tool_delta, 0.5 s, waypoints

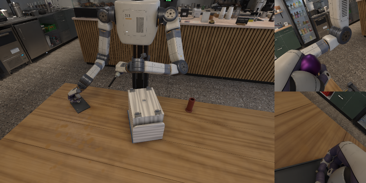R -471 707 761, -7 99 -9, -100 -6 5, 0, tips 18 40 105, 19 54 106, 7 43 69, -10 41 61, -21 40 55. L -101 476 813, -13 87 47, 84 35 -42, 0, tips 36 -65 101, 20 -36 71, 6 -35 70, -10 -32 64, -22 -31 61. Base. Camera 712, 0 62 79, 100 0 0

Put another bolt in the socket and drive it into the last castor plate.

R501500494500500500500t501506497i501494497m500501499r500501498l501500499 L500500499500499500500t497495497i502493482m502490486r499490493l499489488 B500500500
